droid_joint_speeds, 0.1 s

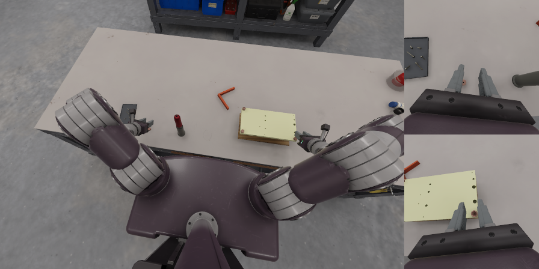R joints 54 42 55 76 114 41 10, 418 -439 154, 71 7 -70, 9 -100 0, 28. L joints 52 47 68 64 118 44 2, 392 389 90, 70 -11 -71, -14 -99 1, 36. Torso joints 846. Base. Camera 0 10 938, 39 6 -92, 16 -99 0

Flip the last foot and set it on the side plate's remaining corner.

[0.00, 0.00, 0.00, 0.00, 0.00, 0.00, 0.00, 0.70, 0.03, 0.47, -0.04, -0.41, 0.14, 0.07, -0.11, 0.62, 0.000, 0.000, 0.000, 0.00]
